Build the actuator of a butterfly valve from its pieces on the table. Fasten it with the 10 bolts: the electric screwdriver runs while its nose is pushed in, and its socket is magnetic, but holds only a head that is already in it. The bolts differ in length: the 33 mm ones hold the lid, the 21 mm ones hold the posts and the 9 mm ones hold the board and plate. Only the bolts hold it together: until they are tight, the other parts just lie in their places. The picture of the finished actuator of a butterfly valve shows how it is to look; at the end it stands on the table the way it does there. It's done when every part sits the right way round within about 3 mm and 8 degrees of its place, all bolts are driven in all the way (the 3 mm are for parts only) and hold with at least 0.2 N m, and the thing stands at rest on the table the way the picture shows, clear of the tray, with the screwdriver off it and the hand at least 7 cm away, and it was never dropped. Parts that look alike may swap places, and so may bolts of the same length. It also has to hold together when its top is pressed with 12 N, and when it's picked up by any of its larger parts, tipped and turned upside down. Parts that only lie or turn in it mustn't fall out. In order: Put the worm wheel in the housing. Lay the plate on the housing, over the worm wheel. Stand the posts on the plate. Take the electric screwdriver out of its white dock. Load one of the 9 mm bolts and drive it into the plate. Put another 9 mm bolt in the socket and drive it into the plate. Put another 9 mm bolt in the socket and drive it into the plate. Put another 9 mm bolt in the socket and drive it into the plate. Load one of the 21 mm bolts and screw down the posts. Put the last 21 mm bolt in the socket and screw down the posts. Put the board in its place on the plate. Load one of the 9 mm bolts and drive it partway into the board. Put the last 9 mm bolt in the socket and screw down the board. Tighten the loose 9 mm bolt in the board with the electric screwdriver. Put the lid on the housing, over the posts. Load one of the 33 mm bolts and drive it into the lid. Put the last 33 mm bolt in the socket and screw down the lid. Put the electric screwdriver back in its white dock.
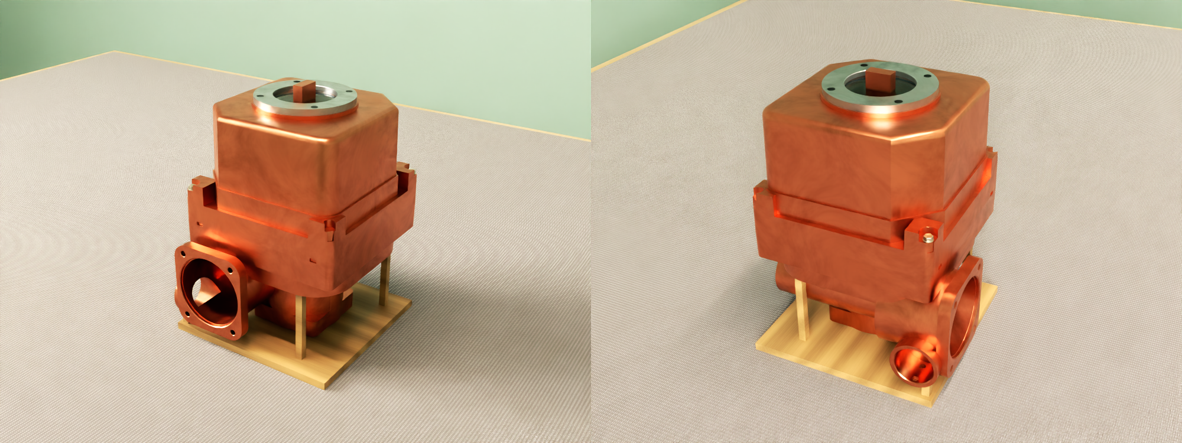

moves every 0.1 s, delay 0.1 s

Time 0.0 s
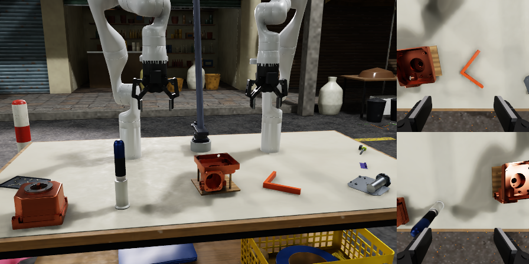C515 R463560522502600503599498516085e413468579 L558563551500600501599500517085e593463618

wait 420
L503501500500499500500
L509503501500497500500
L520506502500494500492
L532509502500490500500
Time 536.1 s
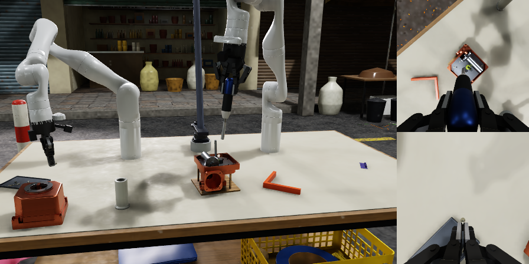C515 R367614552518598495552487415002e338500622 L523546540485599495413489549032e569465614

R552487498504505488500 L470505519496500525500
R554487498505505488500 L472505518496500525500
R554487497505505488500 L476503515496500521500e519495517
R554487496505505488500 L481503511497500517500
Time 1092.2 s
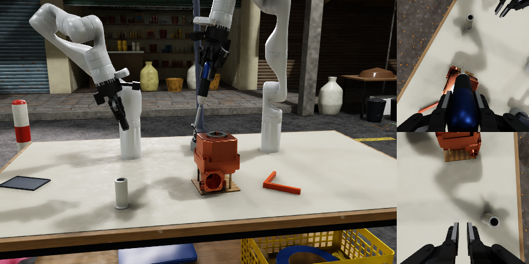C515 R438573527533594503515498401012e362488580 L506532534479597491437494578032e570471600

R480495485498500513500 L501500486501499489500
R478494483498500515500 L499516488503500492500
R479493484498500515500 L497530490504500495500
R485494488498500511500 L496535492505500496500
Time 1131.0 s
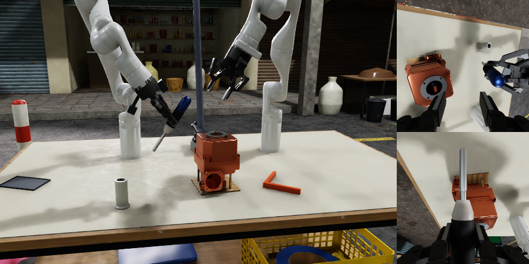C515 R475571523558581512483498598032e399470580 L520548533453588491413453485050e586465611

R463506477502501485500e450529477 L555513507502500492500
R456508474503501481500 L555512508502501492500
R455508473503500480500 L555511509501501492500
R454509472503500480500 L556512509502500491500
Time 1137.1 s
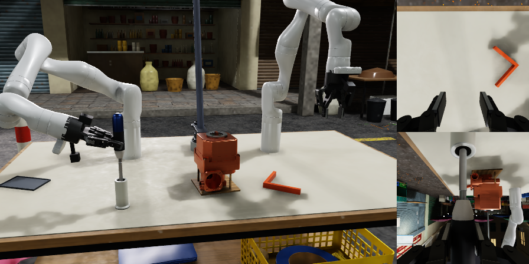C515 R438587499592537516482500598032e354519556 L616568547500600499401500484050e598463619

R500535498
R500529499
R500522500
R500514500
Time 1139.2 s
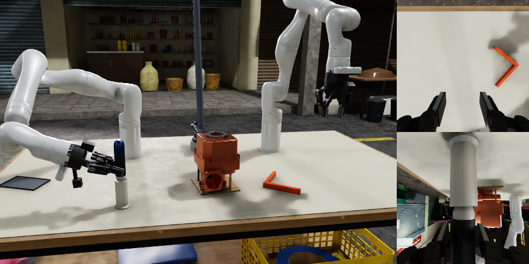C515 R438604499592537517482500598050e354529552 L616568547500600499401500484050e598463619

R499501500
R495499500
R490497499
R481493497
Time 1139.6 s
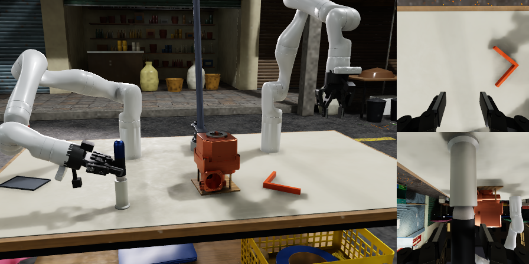C515 R436603499592537516483500598050e353529552 L616568547500600499401500484050e598463619

R473490496e492503507
R466488495
R465487495
R468481495
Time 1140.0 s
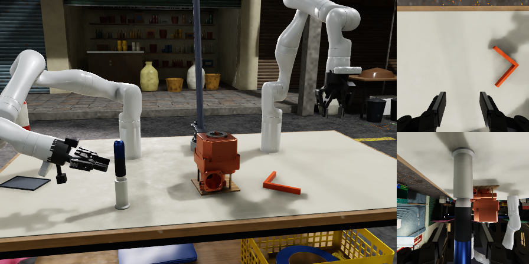C515 R425599497592537516483500599050e350529555 L616568547500600499401500484050e598463619

R471474496
R478474497
R485480497
R493490498
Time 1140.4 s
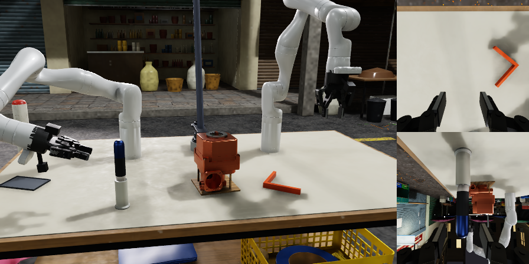C515 R413589496592537516483500599050e349527557 L616568547500600499401500484050e598463619

hold
hold
R501500500
hold
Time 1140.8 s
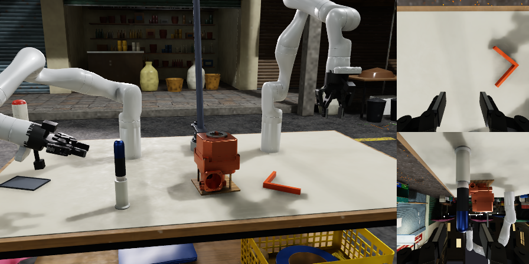C515 R412588495592537516483500598050e350527557 L616568547500600499401500484050e598463619

R500500500
hold
hold
hold
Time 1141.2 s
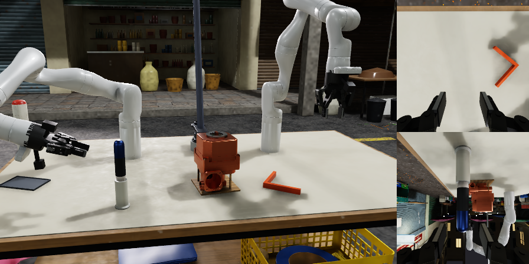C515 R412588495592537516483500598050e350527556 L616568547500600499401500484050e598463619

hold
hold
hold
hold
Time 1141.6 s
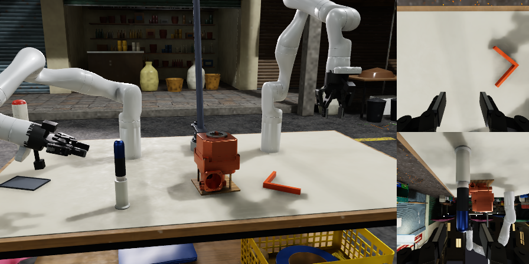C515 R412588495592537516483500598050e350527556 L616568547500600499401500484050e598463619

done
